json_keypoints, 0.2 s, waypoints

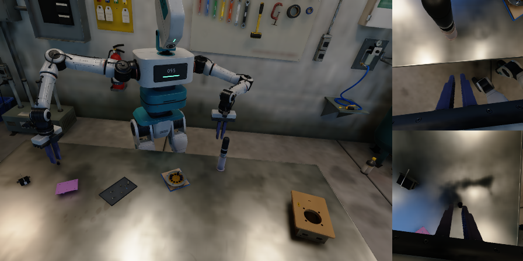R 182 -644 46, 0 0 -100, -69 72 0, 22. L 431 189 127, 1 0 -100, -46 -89 0, 15. Base. Camera 1235 -499 855, -70 45 -56, 49 87 9
{"right": {"points": [181.6, -644.1, 166.5, 196.4, -659.6, 46.5, 167.3, -629.3, 46.4]}, "left": {"points": [430.3, 189.2, 246.6, 423.3, 173.4, 126.6, 439.2, 204.5, 126.6]}, "base": [0.0, 0.0, 0.000]}

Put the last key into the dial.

{"right": {"points": [174.3, -643.4, 157.5, 190.8, -657.1, 37.5, 158.5, -630.4, 37.4]}, "left": {"points": [429.9, 189.5, 246.7, 423.0, 173.6, 126.7, 438.9, 204.7, 126.7]}}
